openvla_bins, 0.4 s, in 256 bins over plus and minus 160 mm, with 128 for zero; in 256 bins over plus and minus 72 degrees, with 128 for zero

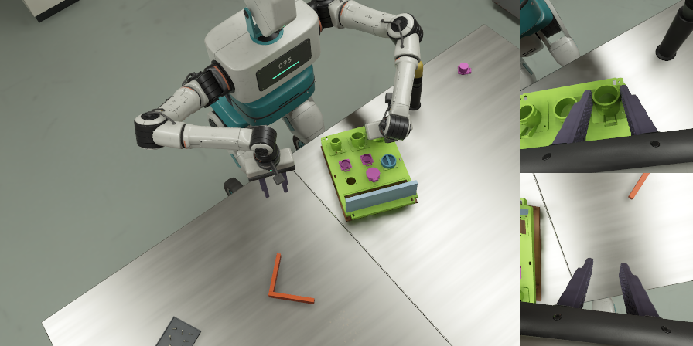R 45 48 1728, 14 50 85, -97 26 0, 43. L 375 -146 1890, 2 -9 100, 97 -23 -4, 45. Base. Camera 1663, -14 -52 -85

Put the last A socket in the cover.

128 128 128 128 128 128 86 129 132 130 132 127 128 67 128 128 128
